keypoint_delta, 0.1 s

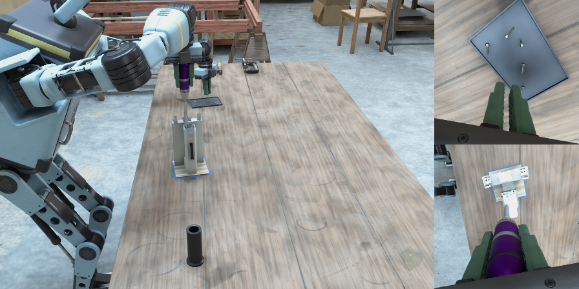R -109 489 1274, -1 100 0, 98 1 21, 32. L -54 762 1865, 5 100 -6, 59 2 81, 8. Base. Camera 831, -1 49 87, 100 1 0

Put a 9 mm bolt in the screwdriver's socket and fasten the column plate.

R498500499533500508471500495 L510520515490500520493502507 B500500500
